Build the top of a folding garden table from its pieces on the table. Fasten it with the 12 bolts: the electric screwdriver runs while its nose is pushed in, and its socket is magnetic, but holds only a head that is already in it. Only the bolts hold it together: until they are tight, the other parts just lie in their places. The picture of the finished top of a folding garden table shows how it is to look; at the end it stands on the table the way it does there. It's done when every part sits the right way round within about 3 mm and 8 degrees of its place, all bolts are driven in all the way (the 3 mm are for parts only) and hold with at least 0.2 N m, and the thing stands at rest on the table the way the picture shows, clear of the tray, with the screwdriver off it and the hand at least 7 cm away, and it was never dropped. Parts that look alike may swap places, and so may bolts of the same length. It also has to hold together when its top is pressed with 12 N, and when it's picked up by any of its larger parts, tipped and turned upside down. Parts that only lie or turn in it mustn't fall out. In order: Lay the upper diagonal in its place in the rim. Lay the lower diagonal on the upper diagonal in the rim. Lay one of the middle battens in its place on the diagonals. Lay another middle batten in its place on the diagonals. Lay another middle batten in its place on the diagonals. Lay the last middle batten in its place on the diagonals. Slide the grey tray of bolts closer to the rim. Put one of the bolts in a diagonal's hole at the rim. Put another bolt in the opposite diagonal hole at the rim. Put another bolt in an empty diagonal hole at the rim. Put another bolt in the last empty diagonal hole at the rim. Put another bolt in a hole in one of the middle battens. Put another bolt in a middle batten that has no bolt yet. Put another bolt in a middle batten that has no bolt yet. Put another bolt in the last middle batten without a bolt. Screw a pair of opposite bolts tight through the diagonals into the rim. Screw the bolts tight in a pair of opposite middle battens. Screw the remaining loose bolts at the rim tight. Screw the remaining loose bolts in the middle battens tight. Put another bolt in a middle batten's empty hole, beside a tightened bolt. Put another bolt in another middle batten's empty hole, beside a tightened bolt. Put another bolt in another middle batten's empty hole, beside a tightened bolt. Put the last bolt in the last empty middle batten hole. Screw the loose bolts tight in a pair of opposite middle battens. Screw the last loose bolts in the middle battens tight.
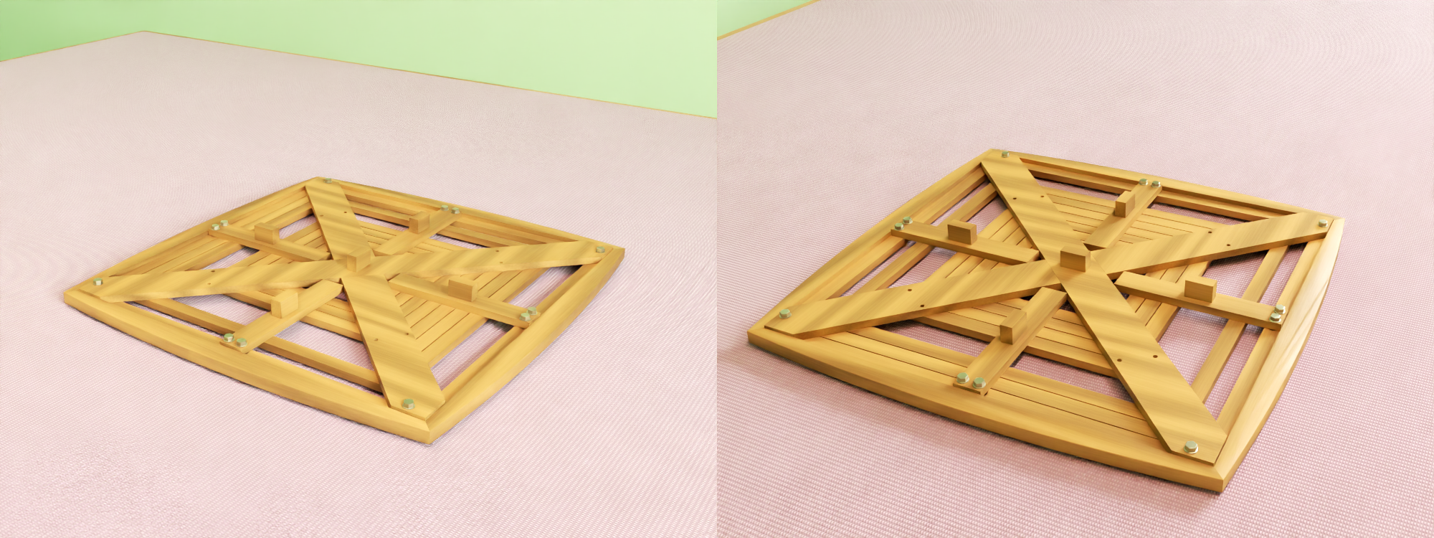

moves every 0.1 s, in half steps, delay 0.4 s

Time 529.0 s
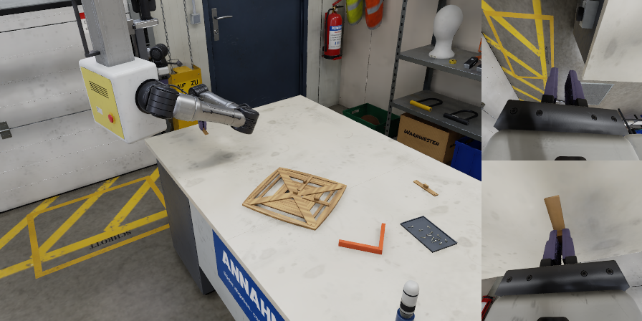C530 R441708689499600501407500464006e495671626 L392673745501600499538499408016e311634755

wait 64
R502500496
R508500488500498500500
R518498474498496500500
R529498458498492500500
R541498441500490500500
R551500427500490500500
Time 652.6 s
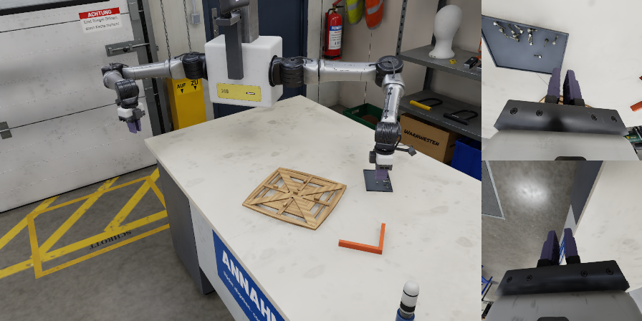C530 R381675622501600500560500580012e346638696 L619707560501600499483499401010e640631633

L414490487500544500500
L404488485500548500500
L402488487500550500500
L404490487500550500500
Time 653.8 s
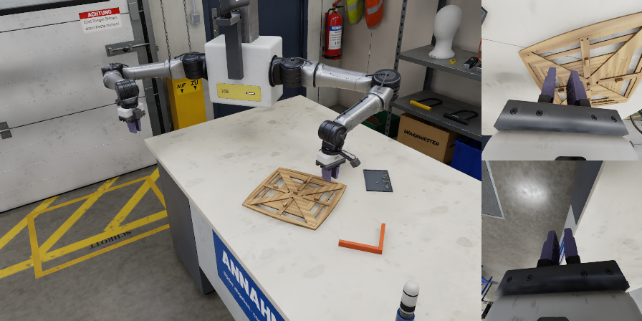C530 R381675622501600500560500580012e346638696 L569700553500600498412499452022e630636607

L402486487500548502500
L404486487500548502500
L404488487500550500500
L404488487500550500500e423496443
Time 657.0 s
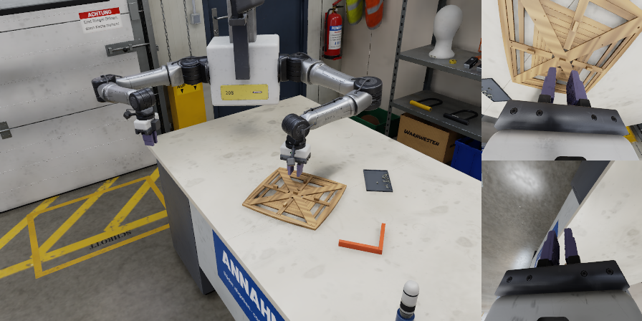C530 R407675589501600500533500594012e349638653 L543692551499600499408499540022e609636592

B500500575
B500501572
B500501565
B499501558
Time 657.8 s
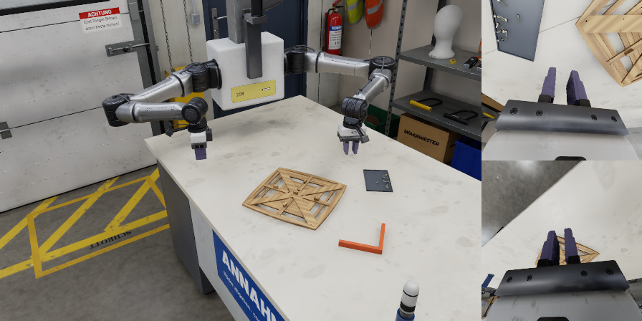C530 R459675560501600501488500599012e380638591 L598692584499600499400499496022e639636651

B500500513
hold
hold
hold
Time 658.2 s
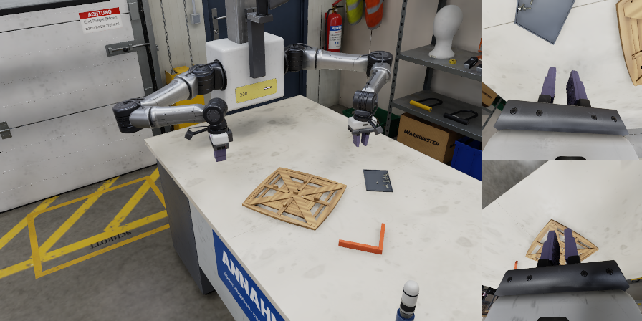C530 R475675556501600501476500597012e394638575 L610692597499600499401499484022e643636671

hold
hold
hold
hold
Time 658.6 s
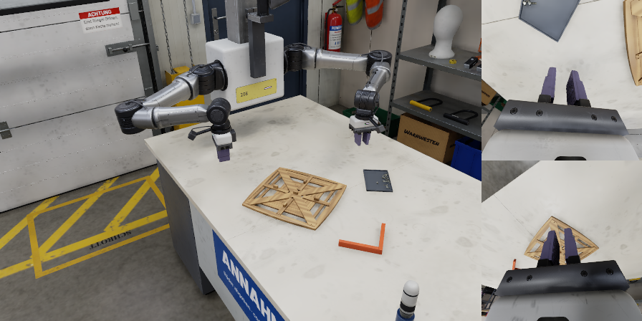C530 R476675555501600501475500597012e396638573 L611692599499600499402499482022e643636674

hold
hold
hold
hold
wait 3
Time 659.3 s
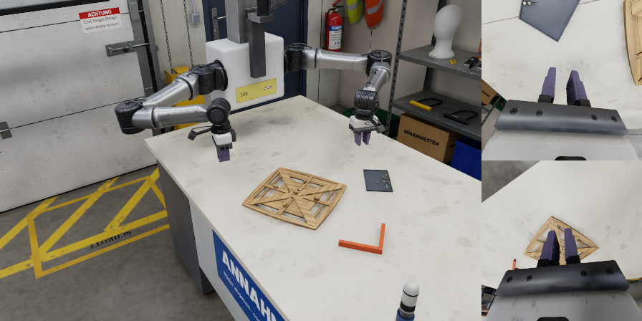C530 R476675555501600501475500597012e396638573 L611692599499600499402499482022e643636674

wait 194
L502502496
L506508488504504500500
L512516474508508500500
L521526458512514500500
L527536444516518500500
L531542434518522500500
L533546432518522502500
L529550442516518502500
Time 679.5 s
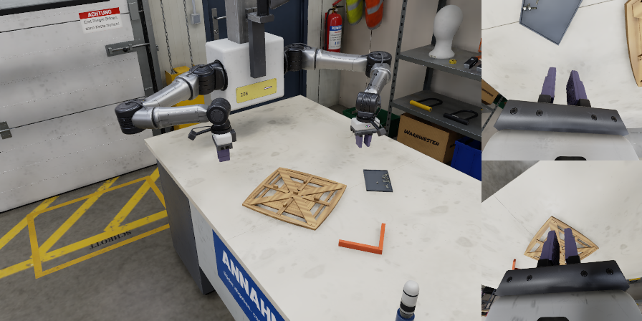C530 R477675555501600501475500597012e396638573 L612694596499600502401499485022e642637671

L521550456512514500500
L514546474506510500500
L508540488
L504526496500502498500
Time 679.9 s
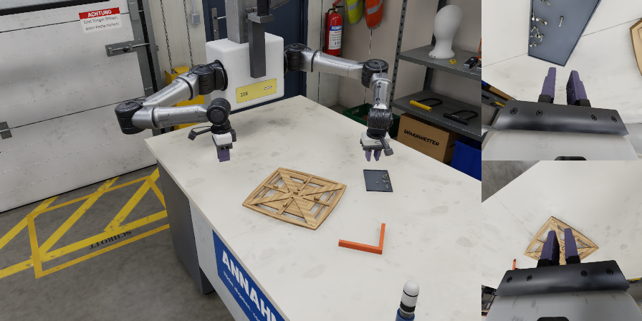C530 R476675555501600501475500597012e396638573 L619703582500599515400500500022e633642655

L500514500e494500494
L500506498
L500502498
hold
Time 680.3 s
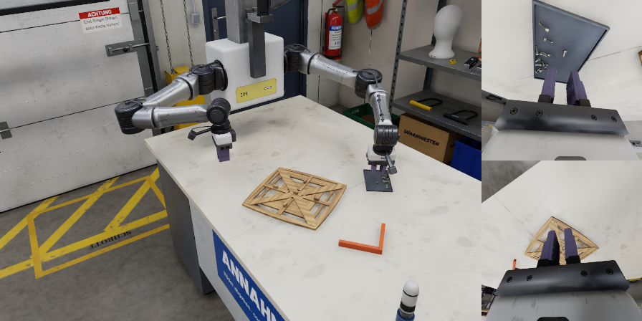C530 R476675555501600501475500597012e396638573 L622713576500598521400498508022e625648645

hold
hold
hold
hold
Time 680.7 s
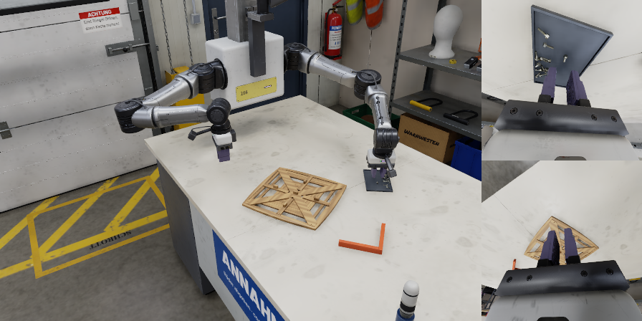C530 R477675555501600501475500597012e396637573 L622715575501598522400499508022e624648645

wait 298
L500502500500498500487
L500506500
L498512502500498500500
L498518502502496500500
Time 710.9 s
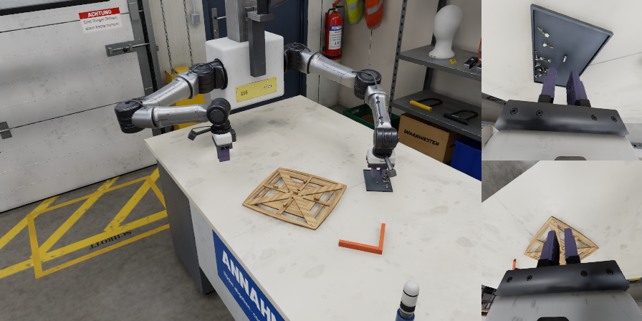C530 R476675555501600501475500597012e396637573 L622715575501598521400499508022e624648645

L500522502
L500520500
L500514500
L500510500
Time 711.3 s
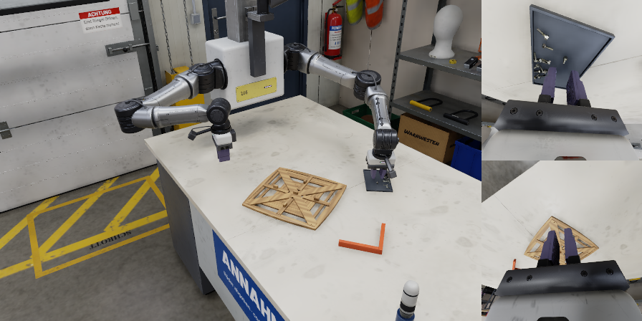C530 R477675555501600501475500597012e396637573 L622716576501598522400499506017e624648645

L500506500
L500504500
L500502500500500500493
hold
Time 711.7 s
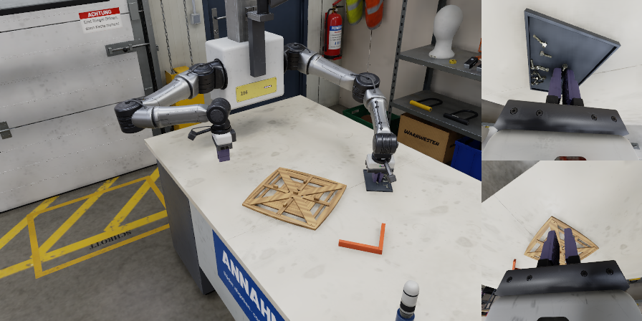C530 R476675555501600501475500597012e396637573 L622720576500597522400499506007e622651644

hold
hold
hold
hold
hold
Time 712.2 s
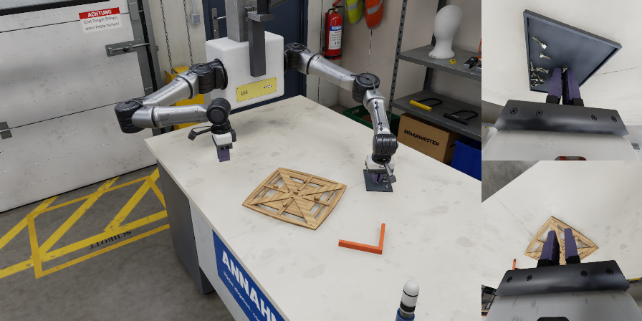C530 R477675555501600501475500597012e396637573 L622721576500597522400499506003e622651644

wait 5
L500500500
L500492500
L500486500
L500484500
L500486500
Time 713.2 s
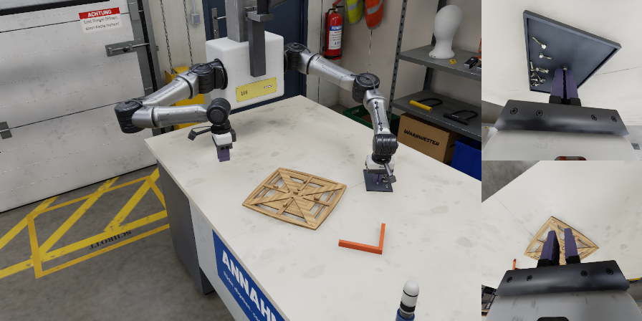C530 R476675555501600501475500597012e396637573 L622721576500597522400499506002e622651644

hold
L502496500
hold
L500500500
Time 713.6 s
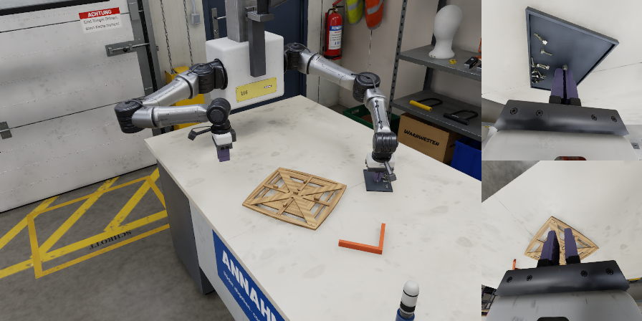C530 R477675555501600501475500597012e396637573 L622719576501597522400499506002e623650644

hold
hold
hold
hold
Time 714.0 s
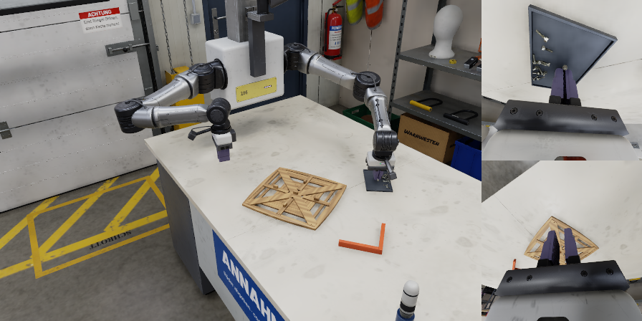C530 R477675555501600501475500597012e396637573 L622717576500597522400499506002e623650644

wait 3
L500492500
L500480500498500502500
R510500500 L498468502496506508500
R524502502500502500500 L492462504494514518500
R548506505 L486466504488524532500
R574510507500504500500 L480476504483536544500e524502532
R592510509500506500500e583514455 L476484506477540548500
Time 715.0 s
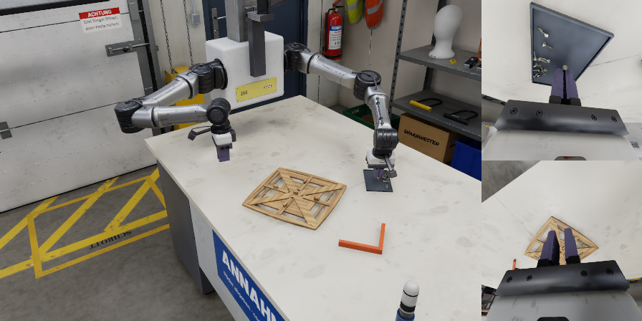C530 R477675555501600501475500597012e396637573 L622714576499598521400498506002e624649645

R596508509500506500500 L476486506471540548500
R598510509500504500500 L476488506467538546500
R598514511500504500500 L474492508463538545500
R596510509500506500500 L476486508459536543500
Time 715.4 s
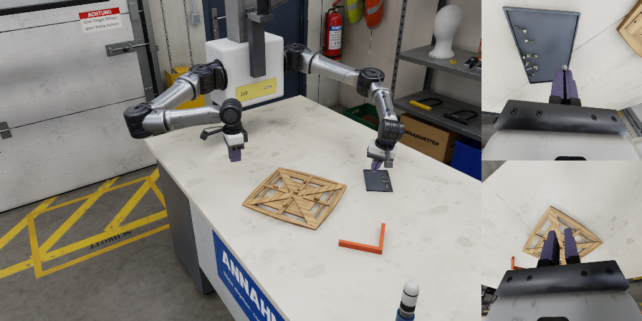C530 R489677556501600501477500597012e405640567 L618708577477596514408474529002e629648650

R596510507500506500500 L478486508457534541500
R598510509500506498500 L478484506455530539500
R598510509500506498500 L476482506451528539500
R596510509500506500500 L478482506447526537500
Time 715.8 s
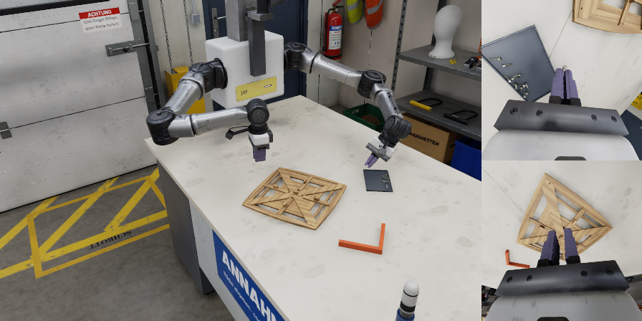C530 R511679558500600501481499598012e426642559 L612705578447585501434458562002e632653658

R594510509498504500500 L480484506445522535500
R594510509498504498500 L476486504450516529500
R596510509500506498500 L470488500458512523500e494534518
R596510507500506500500e594494517 L464492497472508514500
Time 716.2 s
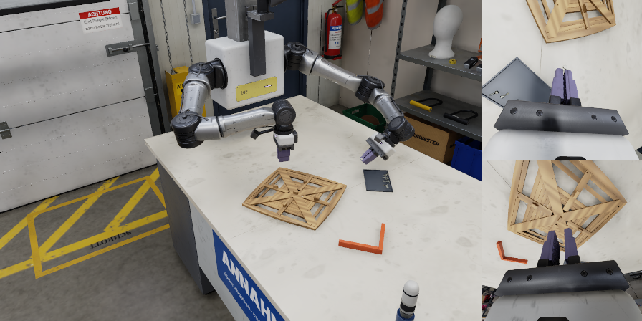C530 R533681559500600501486499599012e448645555 L607701580423563490463470588002e634662666

R596510507500506500500 L462496493488502508500
R596508507 L468498492
R596510509500504498500 L476502494
R586510509498506498500 L488502498
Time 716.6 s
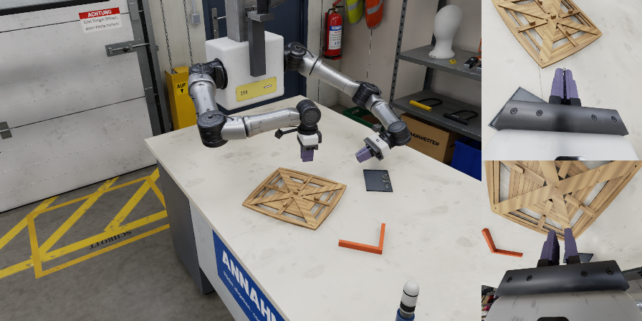C530 R554684561500600501490499599012e469646557 L601698581411541481478497597002e632671671

R574510509 L496500500
R556510505
R534508502
R516504500500500500500
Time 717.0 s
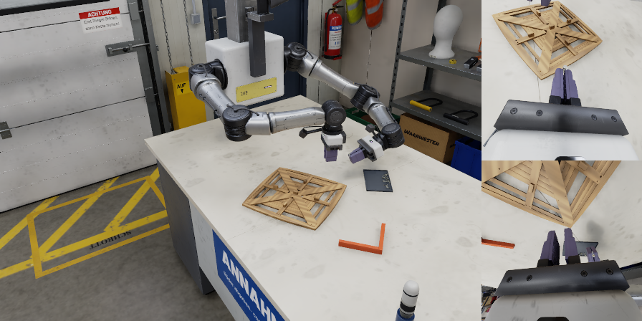C530 R575686563500600501494499600012e490645563 L594697579410538480478499598002e631673671

hold
hold
hold
hold
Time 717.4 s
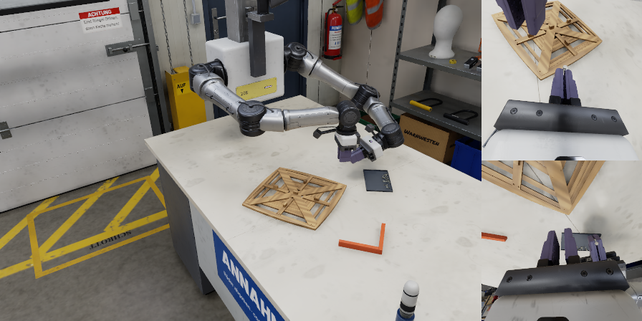C530 R586688564501600501495499600012e503644569 L594697579410538480478499598002e631674671

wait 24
R500500502
R500502512
R502502526
R503502542
R505504552
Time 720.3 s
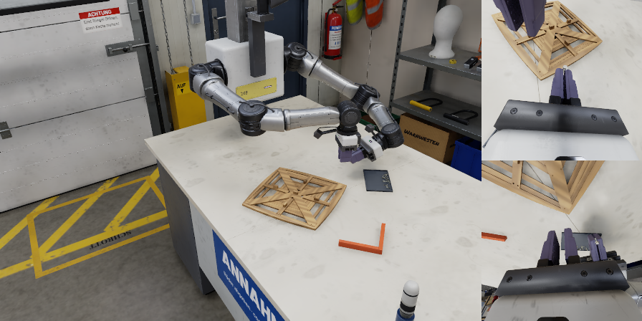C530 R586688564501600501495499600012e504644570 L594697579410538480478499598002e631674671

R505504554
R507504550
R510508534
R512512520
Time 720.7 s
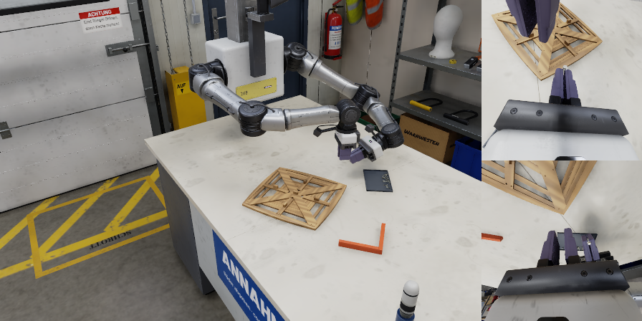C530 R586688569501600500495500600012e504645570 L594697579410538480478499598002e631674671

R512514508
R510512502
R506508500
R504506500
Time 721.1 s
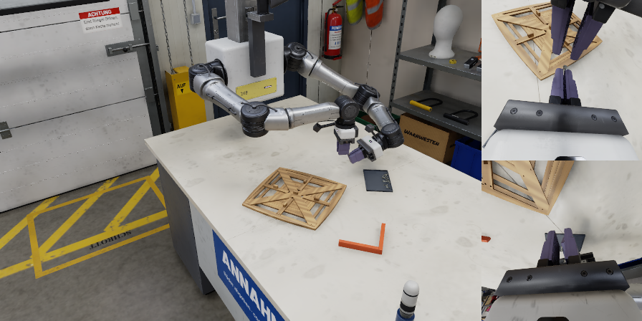C530 R588689579501600500495500600012e506646572 L594697579410538480478499598002e631674671

hold
hold
hold
hold
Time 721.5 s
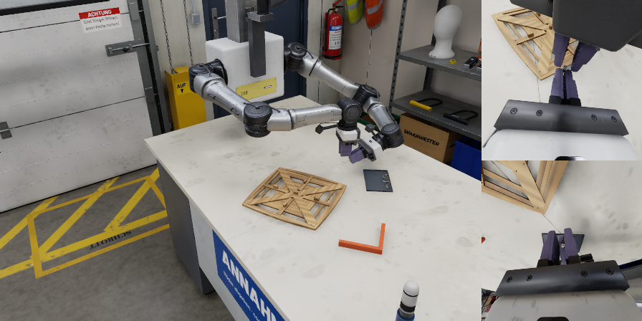C530 R590692580500600501495499600012e508647573 L594697579410538480478499598002e631674671

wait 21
R500498500
R500496500
hold
hold
hold
hold
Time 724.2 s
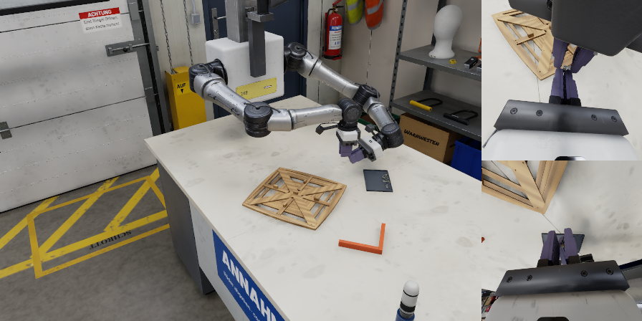C530 R590692580501600501495499600012e508648574 L594697579410538480478499598002e631674671

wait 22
R500500500500500500487
hold
hold
hold
hold
hold
hold
hold
L500500500500500500515
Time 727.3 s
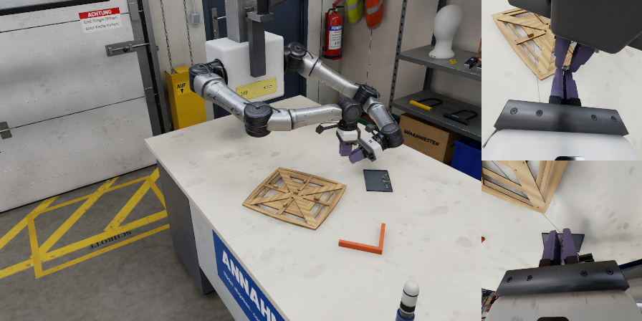C530 R590692580501600500495500600006e508647574 L594697579410538480478499598002e631674671

L500500500500500500510
hold
hold
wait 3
R496496498 L504502500
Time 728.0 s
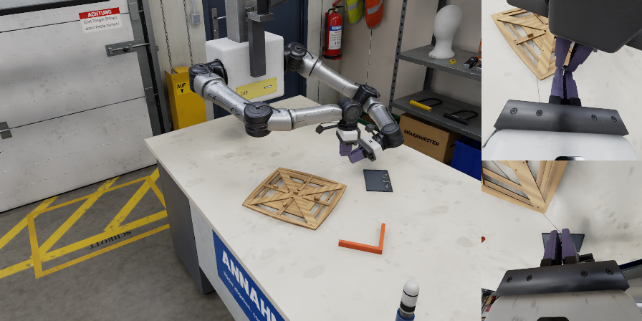C530 R590692580501600501495500600006e508647574 L594697579410538480478499598006e631674671

R492492498 L508504502
R482488496 L520508504
R468486490 L534510507
R448494483 L550506513
R430506477 L562500515500500500510e510482506
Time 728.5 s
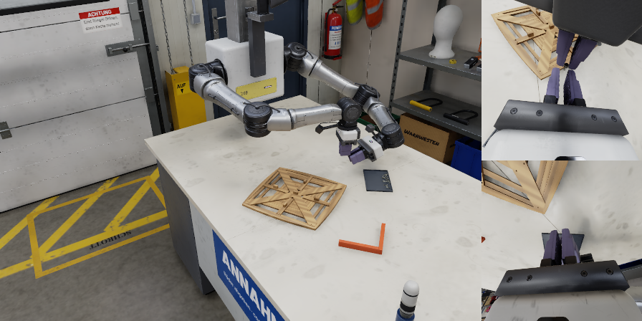C530 R590691580501600501495499600006e507647573 L595698579410538480478499598012e631674671

R416514471 L564498513510496498500
R410514469 L556500509522492496500
R408516469 L536504499538486493500
R408518469 L518506492552478491500
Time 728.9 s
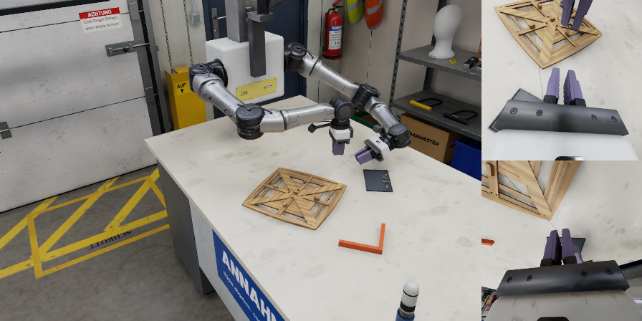C530 R579690577501600500495500600006e497647566 L606699582410538480478499598012e632672672

R410518469 L508506486558472489500
R412518469 L506506486560470489500
R412518469 L508508486560468487500
R412516469 L508508486558466485500
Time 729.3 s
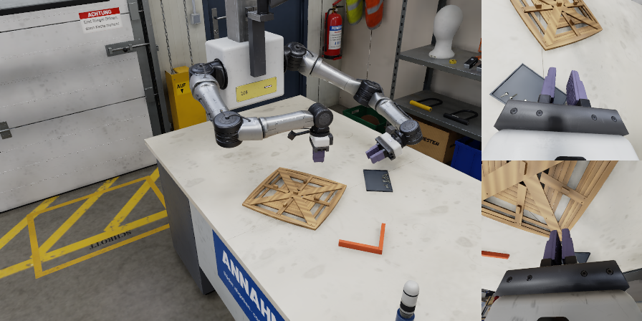C530 R561692571501600500495500600006e482649560 L614699582413546482470479593022e634668671

R410516469 L506508486556462485500e500466476
R408518469 L506508486554458485500
R408518471 L508506486552458483500
R408516471 L508506486550456481500
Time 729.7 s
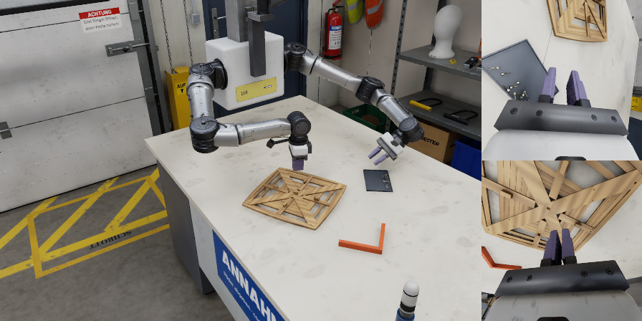C530 R541696565501600500495500600006e462651557 L616702579422561487447446565022e634662666

R408516469 L508506486546454481500
R410516469 L508508488546452481500
R414516473 L508506486544450479500
R418516473 L508506486540448477500e490472472
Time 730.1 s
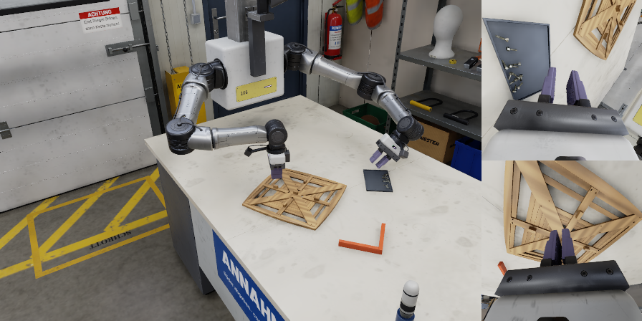C530 R521700559501600501495499600006e441652557 L618704576434575492425437520022e633656661

R434524477 L510506486538448477500
R452534483 L510504486536446477500
R474538492 L510506486532444476500
R492536498 L510506488530444474500
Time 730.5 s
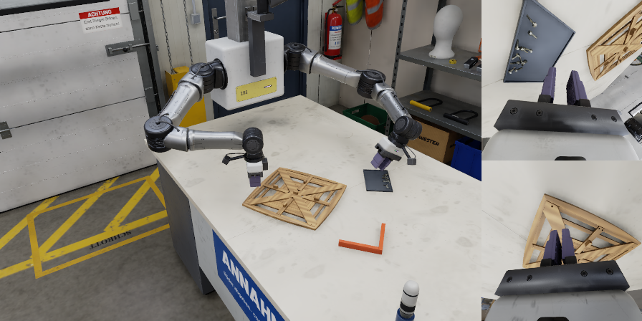C530 R501704552501600501495499600006e421651562 L620705573449586497418451470022e631651655

R500528500 L508508488526448476500
R500516498 L508512488522452478500e482486474
L506524492514466484500
L502532496508480490500
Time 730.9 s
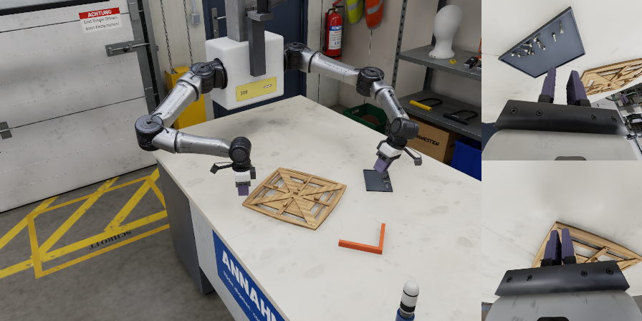C530 R492712550501600501495499600005e412652566 L622707571468595504436482425022e627646647

L500532500
L500524500
L502512500
hold
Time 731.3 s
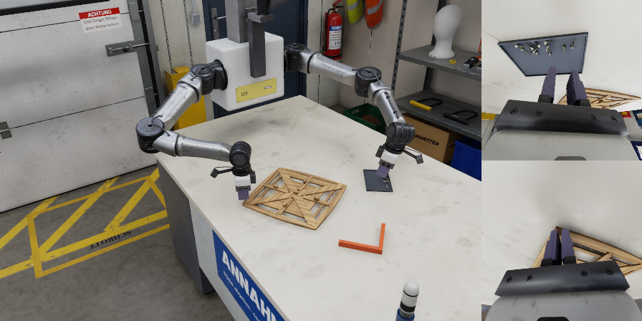C530 R492714549501600501495499600005e412653566 L624710569479597508456498410022e624644644

hold
hold
hold
R500500500500500498500
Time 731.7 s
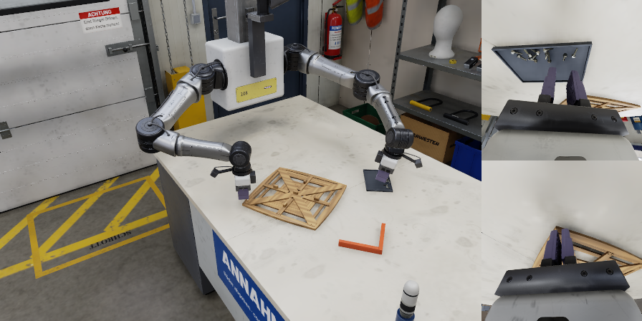C530 R492714549501600501495499600005e412653566 L624715569479598508458499409022e622647642

hold
hold
hold
hold
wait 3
